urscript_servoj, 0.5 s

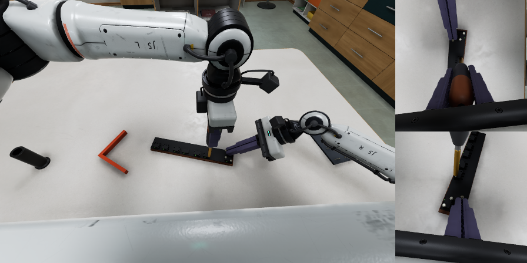R joints 22 60 -43 114 -86 56 -56, 378 -134 32, 6 71 -70, 100 -9 0, 2. L joints 98 4 -93 97 -82 87 3, 363 -57 160, 1 0 -100, -100 0 -1, 32. Torso joints 326. Base. Camera 139 -3 522, 56 -3 -83, -5 -100 0
servoj([0.3813, 1.0459, -0.7420, 1.9846, -1.4992, 0.9802, -0.9839]) # right
rq_move(252) # right
servoj([1.7142, 0.0714, -1.6231, 1.6993, -1.4384, 1.5103, 0.0473]) # left
rq_move(191) # left
set_torso([0.326])
set_base([0.000, 0.000, 0.0000])

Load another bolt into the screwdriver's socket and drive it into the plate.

servoj([0.3812, 1.0360, -0.7533, 1.9754, -1.5169, 0.9821, -0.9792]) # right
rq_move(255) # right
servoj([1.7076, 0.0710, -1.6275, 1.6949, -1.4397, 1.5068, 0.0425]) # left
rq_move(211) # left
set_base([0.000, 0.000, 0.0001])
